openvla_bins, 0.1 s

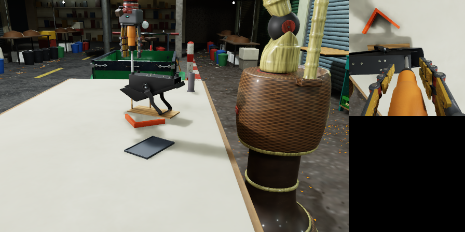R -185 -278 1256, -2 95 33, -90 -15 40, 58. Base. Camera 400, 1 -95 -31

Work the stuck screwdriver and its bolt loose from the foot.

128 128 128 128 128 128 112 128 128 128
